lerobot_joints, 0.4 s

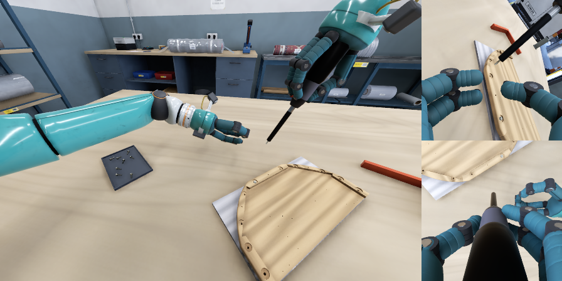R joints 79 46 -57 79 97 -87 -58, 520 -112 207, -8 30 -95, -25 91 32, 19, tips 0 -17 144, 12 19 146, -12 18 146. L joints 43 26 -33 68 111 -59 53, 510 -10 87, 5 -95 -31, -69 -26 67, 18, tips 0 18 129, 12 -17 131, -12 -17 130. Torso joints 486. Base. Head 12 36. Camera 194 18 298, 79 16 -59, 20 -98 0
{"right_j1.pos": 78.8, "right_j2.pos": 46.1, "right_j3.pos": -57.1, "right_j4.pos": 78.9, "right_j5.pos": 96.7, "right_j6.pos": -87.2, "right_j7.pos": -58.3, "right_grip.pos": 15, "right_thumb_x.pos": 0.0, "right_thumb_y.pos": -17.5, "right_thumb_z.pos": 144.0, "right_index_x.pos": 11.5, "right_index_y.pos": 18.9, "right_index_z.pos": 145.9, "right_middle_x.pos": -11.5, "right_middle_y.pos": 17.7, "right_middle_z.pos": 145.6, "left_j1.pos": 43.3, "left_j2.pos": 26.1, "left_j3.pos": -33.3, "left_j4.pos": 67.7, "left_j5.pos": 111.3, "left_j6.pos": -58.6, "left_j7.pos": 53.0, "left_grip.pos": 14, "left_thumb_x.pos": 0.0, "left_thumb_y.pos": 17.9, "left_thumb_z.pos": 129.2, "left_index_x.pos": 11.5, "left_index_y.pos": -16.8, "left_index_z.pos": 130.7, "left_middle_x.pos": -11.5, "left_middle_y.pos": -16.8, "left_middle_z.pos": 130.5, "t1.pos": 485.7, "forward.pos": 0.0, "left.pos": 0.0, "turn_left.pos": 0.0, "pan.pos": 11.8, "tilt.pos": 36.0}

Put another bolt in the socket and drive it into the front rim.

{"right_j1.pos": 84.5, "right_j2.pos": 42.1, "right_j3.pos": -65.4, "right_j4.pos": 85.4, "right_j5.pos": 88.2, "right_j6.pos": -95.1, "right_j7.pos": -45.2, "right_grip.pos": 3, "right_thumb_x.pos": 0.0, "right_thumb_y.pos": 10.5, "right_thumb_z.pos": 129.1, "right_index_x.pos": 11.5, "right_index_y.pos": -5.1, "right_index_z.pos": 135.8, "right_middle_x.pos": -11.5, "right_middle_y.pos": -5.9, "right_middle_z.pos": 134.8, "left_j1.pos": 36.7, "left_j2.pos": 33.1, "left_j3.pos": -31.2, "left_j4.pos": 94.6, "left_j5.pos": 99.7, "left_j6.pos": -46.8, "left_j7.pos": 47.7, "left_grip.pos": 26, "left_thumb_x.pos": 0.0, "left_thumb_y.pos": 27.9, "left_thumb_z.pos": 129.6, "left_index_x.pos": 11.5, "left_index_y.pos": -25.6, "left_index_z.pos": 130.8, "left_middle_x.pos": -11.5, "left_middle_y.pos": -25.6, "left_middle_z.pos": 130.5, "t1.pos": 485.8, "forward.pos": 0.0, "left.pos": -0.1, "turn_left.pos": 0.0, "pan.pos": 11.7, "tilt.pos": 36.0}
